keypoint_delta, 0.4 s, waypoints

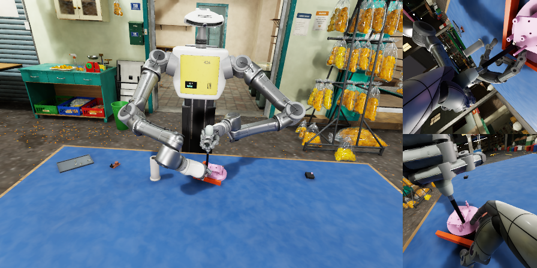R 21 600 859, 13 70 70, 95 11 -29, 42, tips 12 11 131, 17 90 133, 7 47 80, -11 43 71. L 55 448 815, -7 10 -99, 99 -10 -8, 0, tips 19 -51 133, 17 -65 134, 7 -41 79, -10 -36 72. Base. Camera 628, 2 43 90, 100 -5 0

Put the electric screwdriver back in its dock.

R501504500493498502501502499t500500500i494508499m500499500r500500499 L500497500500501500500501500t500498499i500502500m500498495r500495494 B500500500
